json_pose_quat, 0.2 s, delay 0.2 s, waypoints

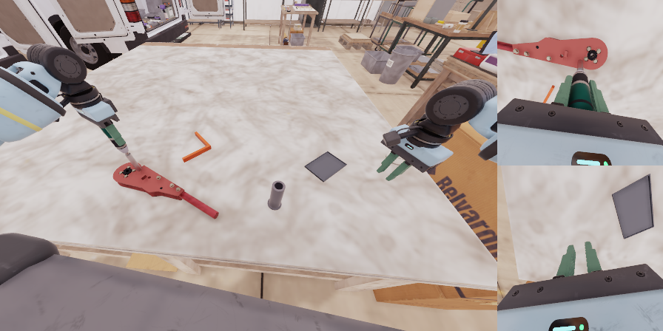R 554 -319 152, 0 1 -100, 85 53 0, 19. L 525 488 180, -1 0 -100, 36 93 -1, 30. Base. Head 10 49. Camera 202 14 516, 64 11 -76, 17 -99 0
{"right": {"position": [0.554, -0.319, 0.152], "rotation": [0.002, -0.486, -0.874, -0.003], "gripper": 0.019}, "left": {"position": [0.525, 0.488, 0.180], "rotation": [0.004, -0.184, -0.983, 0.003], "gripper": 0.030}, "base": [0.000, 0.000, 0.000], "head": [0.173, 0.857]}

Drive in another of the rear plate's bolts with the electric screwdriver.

{"right": {"position": [0.553, -0.319, 0.153]}, "left": {"position": [0.516, 0.456, 0.199], "rotation": [0.003, -0.188, -0.982, 0.001], "gripper": 0.000}, "head": [0.162, 0.857]}
